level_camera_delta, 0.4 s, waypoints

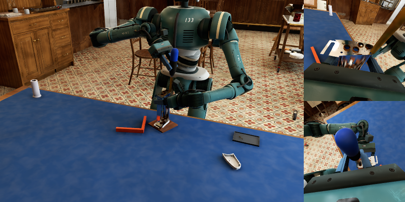R 96 369 1104, 54 70 -46, -65 -1 -76, 34. L 59 533 1096, -62 34 71, 75 0 66, 75. Base. Camera 670, 1 44 90, 100 -1 0

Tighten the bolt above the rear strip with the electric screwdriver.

R500496500500500500466 L500500499500500500498 B500500500
